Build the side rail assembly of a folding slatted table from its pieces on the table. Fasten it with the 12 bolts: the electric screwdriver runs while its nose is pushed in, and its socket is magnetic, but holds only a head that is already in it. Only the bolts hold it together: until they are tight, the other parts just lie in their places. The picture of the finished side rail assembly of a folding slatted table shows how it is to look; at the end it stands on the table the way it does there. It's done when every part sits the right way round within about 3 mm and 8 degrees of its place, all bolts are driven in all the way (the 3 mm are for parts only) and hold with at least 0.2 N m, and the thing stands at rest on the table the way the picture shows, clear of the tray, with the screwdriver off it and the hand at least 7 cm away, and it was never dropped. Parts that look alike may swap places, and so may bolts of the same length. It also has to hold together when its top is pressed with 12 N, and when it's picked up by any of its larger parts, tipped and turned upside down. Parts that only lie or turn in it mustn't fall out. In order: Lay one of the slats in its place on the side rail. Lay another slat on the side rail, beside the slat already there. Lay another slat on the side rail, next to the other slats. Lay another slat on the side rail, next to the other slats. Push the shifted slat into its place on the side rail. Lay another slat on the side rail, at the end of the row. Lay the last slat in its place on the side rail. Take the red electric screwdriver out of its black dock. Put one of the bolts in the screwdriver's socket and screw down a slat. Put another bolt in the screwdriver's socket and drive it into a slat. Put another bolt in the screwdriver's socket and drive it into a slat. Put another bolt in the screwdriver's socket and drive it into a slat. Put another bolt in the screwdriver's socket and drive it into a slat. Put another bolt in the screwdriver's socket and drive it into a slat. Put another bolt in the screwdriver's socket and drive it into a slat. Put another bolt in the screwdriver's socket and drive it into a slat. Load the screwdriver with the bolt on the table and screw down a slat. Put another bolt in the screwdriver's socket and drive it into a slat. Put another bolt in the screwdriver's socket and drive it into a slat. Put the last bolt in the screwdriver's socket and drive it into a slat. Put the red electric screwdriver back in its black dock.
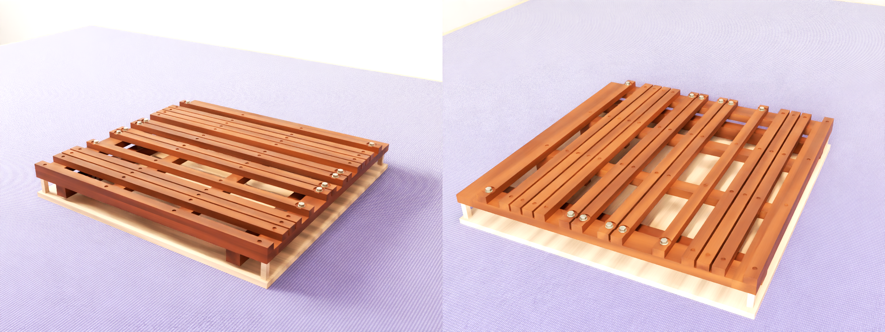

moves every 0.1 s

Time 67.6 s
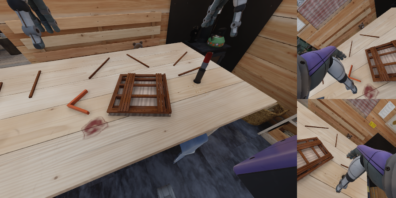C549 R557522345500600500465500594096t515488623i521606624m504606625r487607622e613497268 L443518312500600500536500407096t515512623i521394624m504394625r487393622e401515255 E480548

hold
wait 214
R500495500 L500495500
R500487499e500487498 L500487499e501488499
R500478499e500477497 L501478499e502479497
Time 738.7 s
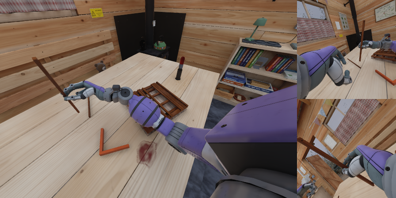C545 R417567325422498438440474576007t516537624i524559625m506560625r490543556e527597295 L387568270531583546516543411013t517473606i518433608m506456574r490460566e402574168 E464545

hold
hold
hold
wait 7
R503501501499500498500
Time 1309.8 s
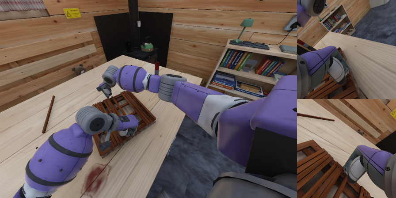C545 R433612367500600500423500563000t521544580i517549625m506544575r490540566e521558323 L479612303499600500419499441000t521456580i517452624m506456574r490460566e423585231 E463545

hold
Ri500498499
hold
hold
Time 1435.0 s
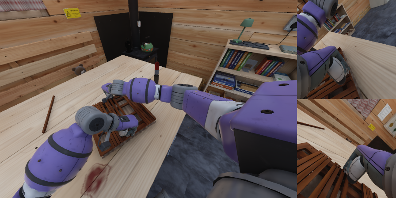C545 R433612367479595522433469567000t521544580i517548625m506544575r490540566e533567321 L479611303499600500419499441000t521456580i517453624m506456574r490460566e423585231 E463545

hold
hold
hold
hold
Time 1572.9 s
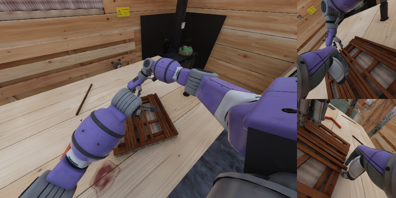C545 R478612372496600498405496471012t515527624i515565625m506543574r490540566e549554328 L487601327500600500504500400000t521456580i517452625m506456574r490460566e440579250 E463545

Rt501508499i501492498m500500497r500500497
Rm500500497r500500497
Rt500504499i500496499m500500497r500500497
Rt499503499i500496499m500500497r500500497
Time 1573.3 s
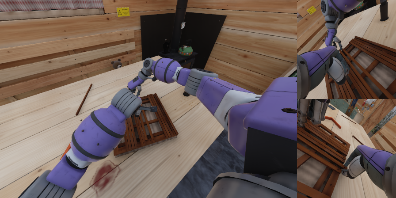C545 R478612372496600498405496471002t516534623i516558624m506543571r490540563e549554328 L487601327500600500504500400000t521456580i517452625m506456574r490460566e440579250 E463545

Rm500500497r500500497
Rt500503499m500500497r500500497
Rt500504499m500500497r500501497
Rm500500497
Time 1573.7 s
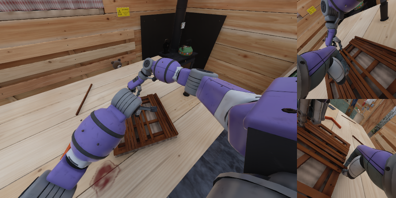C545 R478612372496600498405496471001t516534623i516557624m506544567r490541559e549554328 L487601327500600500504500400000t521456580i517452625m506456574r490460566e440579250 E463545

Rm500500497r500501498
Rr500501498
Rm500501498
Ri501496499r500501499
Rt501504499
hold
Ri500496499
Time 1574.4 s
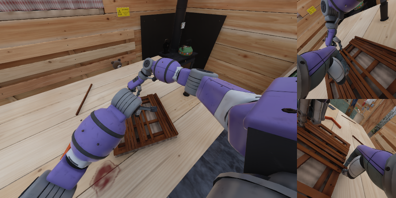C545 R478612372496600498405496471001t516535623i516557624m507545563r490543556e549554328 L487601327500600500504500400000t521456580i517452625m506456574r490460566e440579250 E463545

Rt500504499
hold
hold
hold
hold
hold
hold
hold
hold
hold
hold
hold
hold
hold
hold
hold
hold
hold
hold
hold
hold
hold
hold
hold
Ri501495499
hold
hold
Rt500505499
hold
Ri500495498
hold
Ri501494498
hold
hold
hold
Rt501505499
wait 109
Rt501505499
hold
hold
hold
hold
hold
hold
hold
hold
hold
hold
hold
hold
hold
hold
hold
hold
hold
hold
hold
hold
hold
hold
hold
hold
hold
hold
hold
hold
hold
hold
hold
hold
hold
hold
hold
hold
hold
hold
hold
hold
hold
hold
hold
hold
hold
hold
hold
hold
hold
hold
hold
hold
hold
hold
hold
hold
hold
hold
Rt500506498
hold
hold
Ri501493498
hold
Rt501505499
hold
hold
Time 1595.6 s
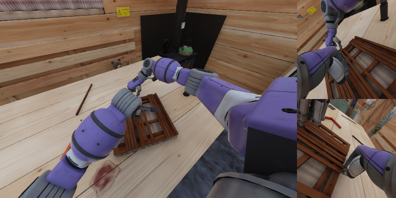C545 R478611372496600498405496471001t516535624i516557625m507545563r490543556e549554328 L487601327500600500504500400000t521456580i517452625m506456574r490460566e440579250 E463545

hold
hold
hold
hold
hold
hold
hold
hold
hold
hold
hold
hold
hold
hold
Rt500506498
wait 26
Rt501505499
hold
hold
hold
hold
hold
hold
hold
hold
hold
hold
hold
hold
hold
hold
hold
Rt500506498
hold
hold
hold
hold
hold
hold
hold
hold
hold
hold
hold
hold
hold
hold
hold
hold
hold
hold
hold
hold
hold
hold
hold
Rt501505499
hold
hold
hold
hold
hold
hold
hold
hold
hold
hold
hold
hold
Rt500506498
hold
hold
Rt500505499
hold
hold
hold
Rt501506498i501493498
hold
hold
hold
hold
Rt500506499
hold
hold
hold
hold
R500500500
R500499500
R500498500
R500497500
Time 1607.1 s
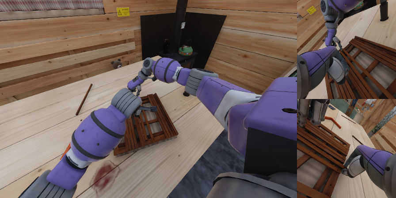C545 R478611372496600498405496471001t516534624i516557625m507545563r490543556e549553328 L487601327500600500504500400000t521456580i517452625m506456574r490460566e440579250 E463545

R500497500
R501497500t501508498i501492498
R501497501
R501496501
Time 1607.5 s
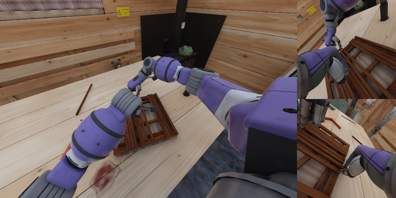C545 R479610372496600498405496471001t516535624i516556625m507545563r490543556e550553328 L487601327500600500504500400000t521456580i517452625m506456574r490460566e440579250 E463545

R501497501i501492497
R502498501
R503499501
hold
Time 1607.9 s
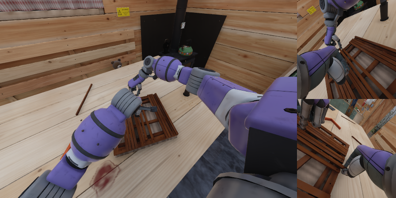C545 R480609372496600498405496471001t516534625i516556625m507545563r490543556e551553328 L487601327500600500504500400000t521456580i517452625m506456574r490460566e440579250 E463545

R501500500
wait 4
Rt500508497
hold
hold
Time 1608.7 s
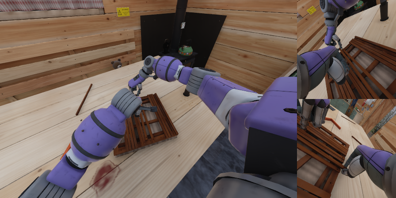C545 R480609372496600498405496471001t516534624i516556625m507545563r490543556e551553328 L487601327500600500504500400000t521456580i517452625m506456574r490460566e440579250 E463545

Rt500508498
hold
hold
hold
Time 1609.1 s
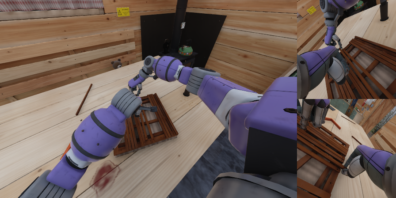C545 R480609372496600498405496471001t516534624i516556625m507545563r490543556e551553328 L487601327500600500504500400000t521456580i517452625m506456574r490460566e440579250 E463545

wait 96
Rt499508498
hold
hold
hold
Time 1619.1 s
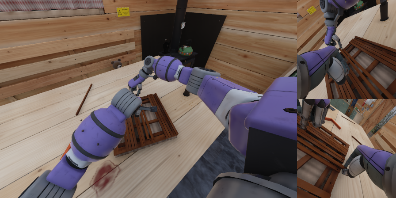C545 R480609372496600498405496471001t515534625i516556625m507545563r490543556e551553328 L487601327500600500504500400000t521456580i517452625m506456574r490460566e440579250 E463545

Rt501508497
hold
hold
Rt501508498
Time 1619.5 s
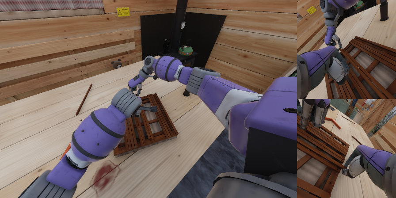C545 R480609372496600498405496471001t515534624i516556625m507545563r490543556e551553328 L487601327500600500504500400000t521456580i517452625m506456574r490460566e440579250 E463545

hold
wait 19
Rt502508498
hold
hold
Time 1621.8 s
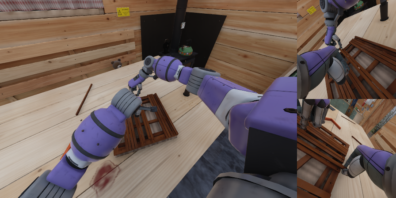C545 R480609372496600498405496471001t516534624i516556625m507545563r490543556e551553328 L487601327500600500504500400000t521456580i517452625m506456574r490460566e440579250 E463545

Rt501508498
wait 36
Rt500508498
hold
hold
hold
hold
hold
hold
hold
hold
Rt501508497
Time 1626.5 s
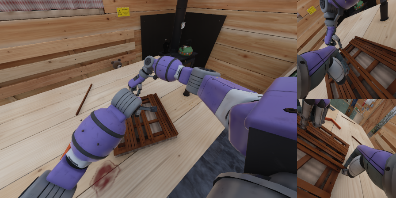C545 R480609372496600498405496471001t516534625i516556625m507545563r490543556e551553328 L487601327500600500504500400000t521456580i517452625m506456574r490460566e440579250 E463545

hold
hold
Rt501508498
hold
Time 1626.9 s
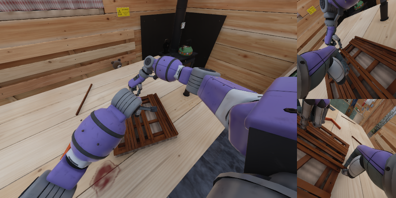C545 R480609372496600498405496471001t516534624i516556625m507545563r490543556e551553328 L487601327500600500504500400000t521456580i517452625m506456574r490460566e440579250 E463545

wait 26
Rt502508498
hold
hold
Rt501508498
hold
hold
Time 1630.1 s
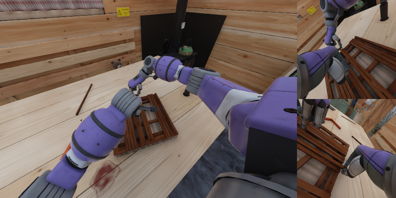C545 R480609372496600498405496471001t516534624i516556625m507545563r490543556e551553328 L487601327500600500504500400000t521456580i517452625m506456574r490460566e440579250 E463545

hold
hold
hold
hold
hold
hold
hold
hold
hold
hold
hold
hold
hold
Rt500508498
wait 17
Rt501509497
hold
hold
